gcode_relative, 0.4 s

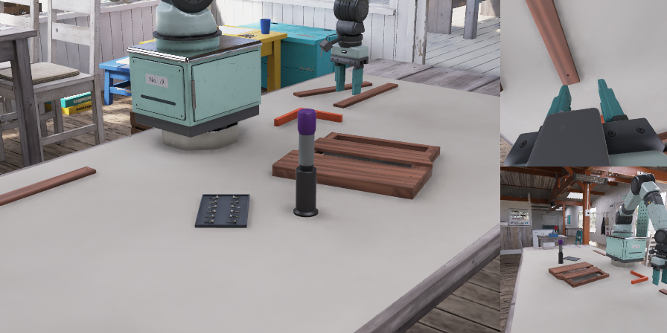R 132 456 58, 0 0 -100, 100 -6 0, 46. Camera 1287 -1265 583, -62 70 -34, 75 66 -1

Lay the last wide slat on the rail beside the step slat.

G91 G1 X-25.3 Y35.2 Z-14.4 A0.1 B0.2 C4.0 S46.3
